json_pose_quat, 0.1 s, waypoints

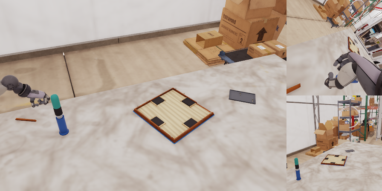R 374 -402 103, 0 0 -100, 100 9 0, 13, tips 14 19 90, 15 54 90, 5 37 59, -9 33 53. Base. Camera 521 -1491 914, 27 74 -61, 94 -35 0
{"arm": {"position": [0.374, -0.402, 0.103], "rotation": [0.000, -0.675, -0.737, 0.003], "gripper": 0.013, "thumb": [0.014, 0.019, 0.090], "index": [0.015, 0.054, 0.090], "middle": [0.005, 0.037, 0.059], "ring": [-0.009, 0.033, 0.053]}, "base": [0.000, 0.000, 0.000]}

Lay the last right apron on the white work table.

{"arm": {"position": [0.352, -0.398, 0.063], "rotation": [0.000, -0.475, -0.880, 0.001], "gripper": 0.009, "thumb": [0.014, 0.022, 0.090], "index": [0.015, 0.052, 0.090], "middle": [0.005, 0.037, 0.056], "ring": [-0.009, 0.033, 0.050]}, "base": [-0.001, 0.000, 0.000]}
